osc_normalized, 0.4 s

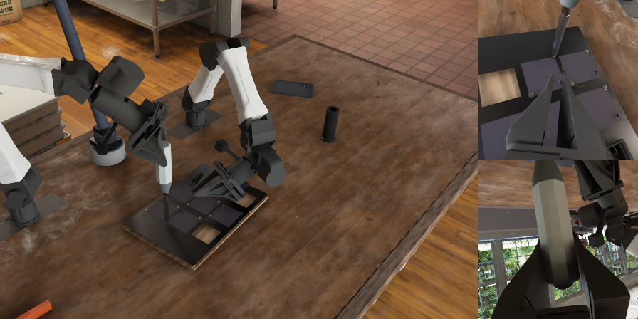R 346 -81 216, 62 48 -61, -61 79 0, 34. L 369 -3 85, -30 -81 -50, -94 34 2, 12. Camera 1034 -653 883, -51 62 -60, 75 66 4

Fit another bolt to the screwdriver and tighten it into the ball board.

[-0.002, 0.001, 0.013, 0.008, 0.008, -0.008, 0.37, 0.000, 0.000, 0.000, 0.000, 0.000, 0.000, 0.68]
